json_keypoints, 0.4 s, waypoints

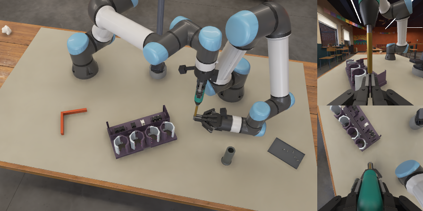R 361 247 1097, 0 0 -100, -100 8 0, 36. L 360 264 893, 0 -100 1, -100 0 0, 3. Camera 1122 219 2011, -58 -11 -81, -19 98 0
{"right": {"points": [361.4, 247.0, 1217.3, 388.6, 244.6, 1097.2, 333.1, 249.2, 1097.4]}, "left": {"points": [359.7, 383.5, 891.9, 348.2, 263.5, 893.1, 371.0, 263.5, 893.2]}}

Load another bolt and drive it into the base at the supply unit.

{"right": {"points": [361.5, 246.9, 1214.3, 384.0, 245.0, 1094.2, 337.8, 248.9, 1094.5]}, "left": {"points": [359.7, 383.5, 891.9, 346.8, 263.6, 893.1, 372.4, 263.5, 893.2]}}
